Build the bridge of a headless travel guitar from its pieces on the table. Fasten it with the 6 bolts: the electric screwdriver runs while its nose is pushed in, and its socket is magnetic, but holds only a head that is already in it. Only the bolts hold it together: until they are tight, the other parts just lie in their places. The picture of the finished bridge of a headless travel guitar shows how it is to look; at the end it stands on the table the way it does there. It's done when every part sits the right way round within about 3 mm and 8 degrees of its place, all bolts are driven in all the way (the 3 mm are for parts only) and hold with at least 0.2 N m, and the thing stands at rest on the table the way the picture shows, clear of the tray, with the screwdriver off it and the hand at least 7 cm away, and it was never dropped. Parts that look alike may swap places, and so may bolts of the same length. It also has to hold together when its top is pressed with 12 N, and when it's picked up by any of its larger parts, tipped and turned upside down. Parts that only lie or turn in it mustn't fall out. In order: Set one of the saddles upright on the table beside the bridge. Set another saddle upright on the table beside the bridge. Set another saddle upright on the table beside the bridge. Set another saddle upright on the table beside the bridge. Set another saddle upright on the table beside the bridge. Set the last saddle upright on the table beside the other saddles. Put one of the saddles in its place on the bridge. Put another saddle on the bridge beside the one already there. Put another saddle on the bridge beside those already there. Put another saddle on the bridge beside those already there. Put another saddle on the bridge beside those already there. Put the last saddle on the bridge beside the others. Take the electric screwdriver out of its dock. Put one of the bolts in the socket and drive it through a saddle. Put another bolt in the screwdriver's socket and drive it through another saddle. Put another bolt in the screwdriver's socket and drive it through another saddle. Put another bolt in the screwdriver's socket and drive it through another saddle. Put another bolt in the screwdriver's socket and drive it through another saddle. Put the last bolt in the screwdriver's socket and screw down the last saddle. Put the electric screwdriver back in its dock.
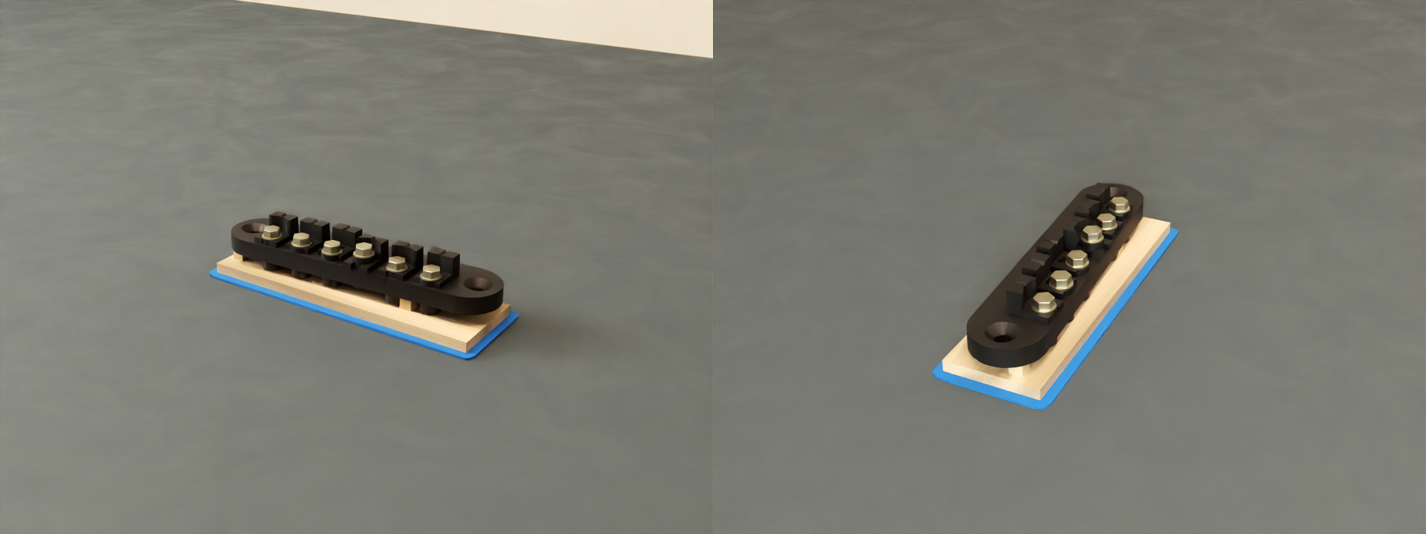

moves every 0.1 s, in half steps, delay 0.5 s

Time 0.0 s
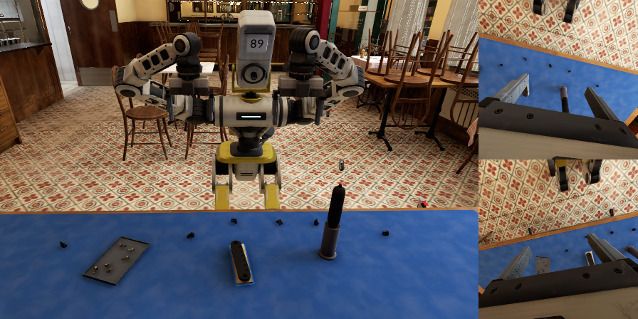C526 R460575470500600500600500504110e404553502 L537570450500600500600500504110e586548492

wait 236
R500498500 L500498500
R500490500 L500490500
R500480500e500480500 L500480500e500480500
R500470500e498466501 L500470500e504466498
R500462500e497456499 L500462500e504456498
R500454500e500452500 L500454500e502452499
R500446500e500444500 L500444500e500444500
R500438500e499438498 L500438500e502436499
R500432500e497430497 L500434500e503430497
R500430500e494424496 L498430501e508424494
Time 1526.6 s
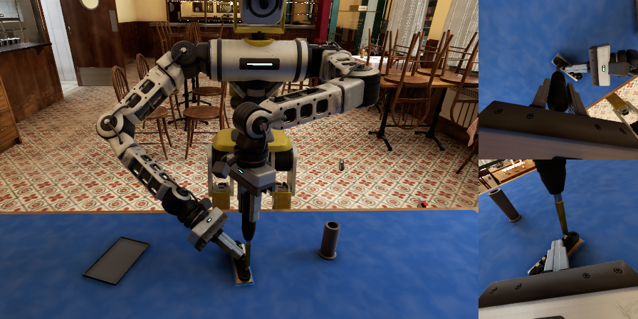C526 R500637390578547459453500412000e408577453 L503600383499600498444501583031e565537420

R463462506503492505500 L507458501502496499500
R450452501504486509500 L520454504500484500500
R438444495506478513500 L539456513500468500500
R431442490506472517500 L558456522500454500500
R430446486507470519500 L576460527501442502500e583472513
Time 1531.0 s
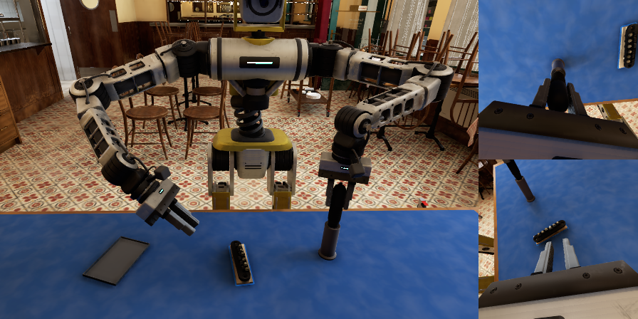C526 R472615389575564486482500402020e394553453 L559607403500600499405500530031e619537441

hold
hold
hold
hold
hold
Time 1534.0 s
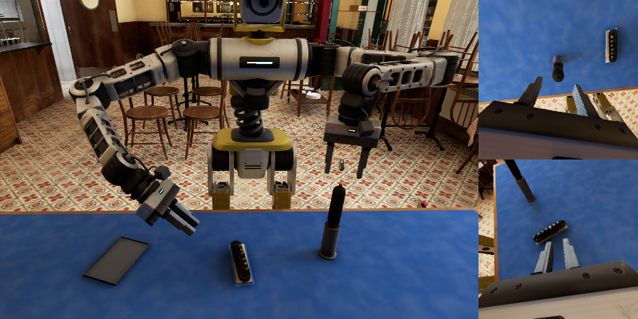C526 R472615389575564486482500402020e394553453 L559584403499600499405500530060e620529442

hold
hold
hold
hold
hold
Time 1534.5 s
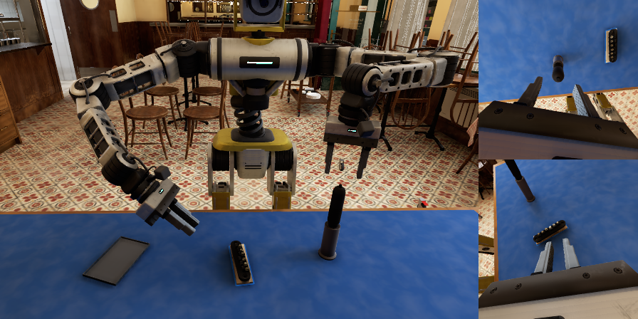C526 R472615389575564486482500402020e394553453 L559584403499600499405500530060e620529442

done
